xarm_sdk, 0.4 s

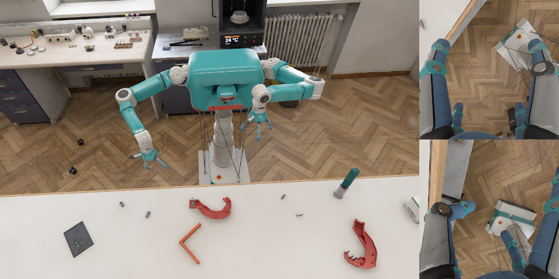R 440 -442 835, -1 0 -100, -91 42 1, 56, tips 0 -35 123, 96 0 108, 0 35 123, -93 0 112. L 423 123 1050, 0 0 -100, -2 -100 0, 126, tips 0 73 123, 73 0 123, 0 -73 123, -73 0 123. Base. Camera 1267 -123 1930, -67 1 -74, 5 100 -4
right.set_servo_cartesian([439.9, -442.3, 834.7, 179.6, -0.2, -115.1])
right.set_gripper_position(376)
right.move_thumb(0.0, -34.5, 122.8)
right.move_index(96.3, 0.0, 108.3)
right.move_middle(0.0, 34.6, 122.7)
right.move_ring(-92.7, 0.0, 111.6)
left.set_servo_cartesian([423.1, 123.0, 1049.9, 179.9, 0.0, -1.3])
left.set_gripper_position(850)
left.move_thumb(0.0, 72.7, 123.1)
left.move_index(72.8, 0.0, 123.1)
left.move_middle(0.0, -72.8, 123.1)
left.move_ring(-72.8, 0.0, 123.1)
base.move(0.0, 0.0, 0.0)

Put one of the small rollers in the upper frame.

right.set_servo_cartesian([448.7, -435.7, 834.0, 179.6, -0.1, -114.0])
right.move_thumb(0.0, -34.6, 122.8)
right.move_index(96.5, 0.0, 108.1)
right.move_middle(0.0, 34.7, 122.7)
right.move_ring(-95.9, 0.0, 108.5)
left.set_servo_cartesian([421.3, 129.5, 1049.2, 179.9, 0.0, -0.3])
base.move(-0.5, 0.1, -0.1)
